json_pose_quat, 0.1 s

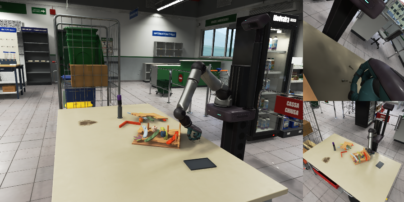R 421 175 17, -4 0 -100, -99 13 4, 0, tips 18 41 105, 19 54 107, 7 45 63, -10 42 56, -22 42 51. Base. Camera 1198 1263 573, -38 -90 -22, -92 38 3
{"arm": {"position": [0.421, 0.175, 0.017], "rotation": [0.016, 0.660, -0.751, -0.015], "gripper": 0.000, "thumb": [0.018, 0.041, 0.105], "index": [0.019, 0.054, 0.107], "middle": [0.007, 0.045, 0.063], "ring": [-0.010, 0.042, 0.056], "little": [-0.022, 0.042, 0.051]}, "base": [0.000, 0.000, 0.000]}

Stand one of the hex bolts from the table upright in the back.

{"arm": {"position": [0.422, 0.174, 0.020], "rotation": [0.013, 0.656, -0.754, -0.013], "thumb": [0.019, 0.044, 0.104], "index": [0.020, 0.051, 0.105], "middle": [0.007, 0.045, 0.062], "ring": [-0.010, 0.042, 0.057], "little": [-0.021, 0.041, 0.052]}}
